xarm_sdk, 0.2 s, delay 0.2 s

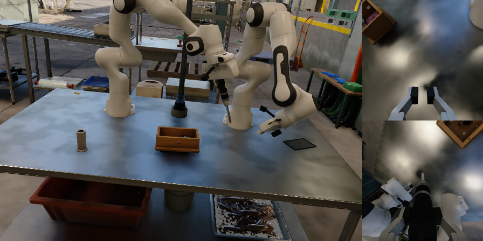R 359 199 1080, 12 34 -93, -72 -62 -32, 34. L 373 417 871, -25 -65 -72, -78 57 -25, 14. Camera 1668 50 1460, -91 -2 -40, -6 99 9
right.set_servo_cartesian([359.1, 199.3, 1079.8, -160.9, 9.8, -45.9])
right.set_gripper_position(359)
left.set_servo_cartesian([373.1, 416.5, 871.2, -160.4, -40.4, -139.3])
left.set_gripper_position(145)

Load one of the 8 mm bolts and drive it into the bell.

right.set_servo_cartesian([403.2, 116.4, 1079.4, -173.8, 6.7, -68.4])
right.set_gripper_position(259)
left.set_servo_cartesian([361.4, 479.7, 859.0, -151.4, -21.3, -167.4])
